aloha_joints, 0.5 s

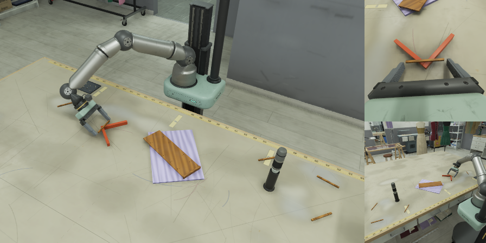R joints 37 60 16 65 23 83 -131, 605 -161 24, -9 70 -71, 99 12 0, 110. Torso joints 405. Base. Camera 1446 676 1030, -69 -33 -65, -47 88 5
[0.645, 1.056, 0.280, 1.137, 0.402, 1.440, -2.288, 1.00, 0.405, 0.000, 0.000, 0.000]

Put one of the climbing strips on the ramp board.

[0.637, 1.028, 0.272, 1.157, 0.410, 1.440, -2.283, 0.79, 0.405, 0.000, 0.000, 0.000]
